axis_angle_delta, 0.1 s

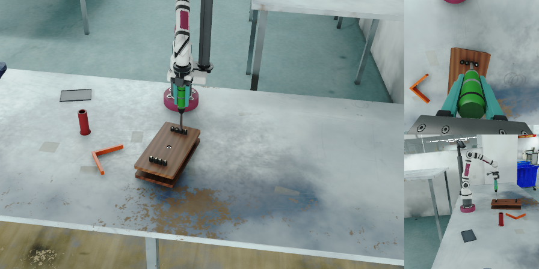R 323 46 219, 0 -1 -100, 17 99 0, 34. Camera 1758 244 1191, -79 -6 -62, -11 99 4

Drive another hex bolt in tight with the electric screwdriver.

position: 0.0 0.0 0.3; rotation: -0.33 0.59 -0.74 0.1; gripper: 0.0
